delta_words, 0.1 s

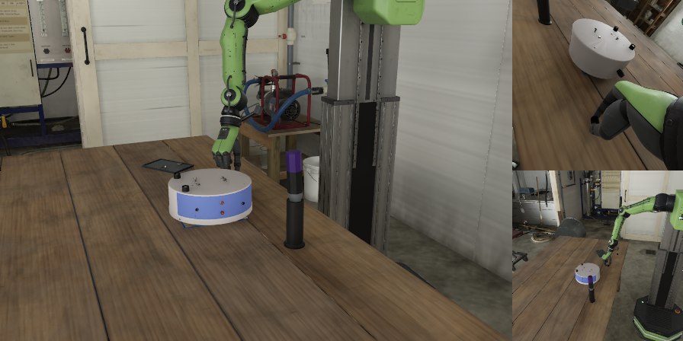R -69 467 1436, 20 97 10, -51 20 -84, 5, tips 16 33 124, 16 61 125, 6 45 66, -10 42 59. Base. Camera 508, 0 31 95, 100 1 0

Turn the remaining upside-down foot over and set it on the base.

R right 11 up 9 near 16 tipnear 3 ccw 4 tipright 8 close 5t500504499i500496499m500500500r500500500
